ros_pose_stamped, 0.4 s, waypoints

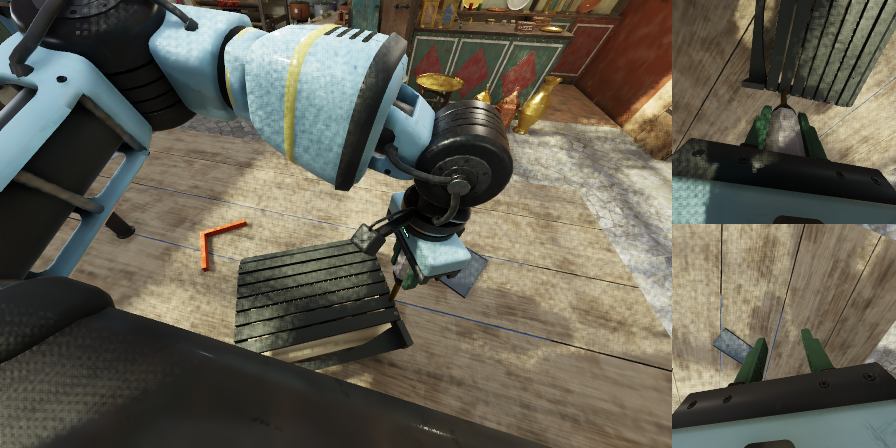R 432 -441 257, -1 0 -100, -89 -46 1, 46. L 382 -40 225, 0 0 -100, 89 46 0, 34. Base. Head 15 50. Camera 188 20 544, 62 17 -77, 26 -97 0
right_pose: {position: {x: 0.4316, y: -0.4406, z: 0.2573}, orientation: {x: 0.856, y: -0.517, z: -0.004, w: 0.003}}
right_gripper: {position: 0.0462}
left_pose: {position: {x: 0.3825, y: -0.0402, z: 0.2247}, orientation: {x: 0.520, y: 0.854, z: 0.000, w: 0.002}}
left_gripper: {position: 0.0337}
base: {forward: 0.0000, left: 0.0000, turn_left: 0.000}
head: {pan: 0.261, tilt: 0.874}

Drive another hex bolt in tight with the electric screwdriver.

right_pose: {position: {x: 0.4321, y: -0.4407, z: 0.2570}, orientation: {x: 0.856, y: -0.517, z: -0.004, w: 0.003}}
left_pose: {position: {x: 0.3825, y: -0.0402, z: 0.2206}, orientation: {x: 0.520, y: 0.854, z: -0.001, w: 0.002}}
left_gripper: {position: 0.0005}
base: {forward: 0.0000, left: 0.0001, turn_left: 0.000}
head: {pan: 0.259, tilt: 0.874}
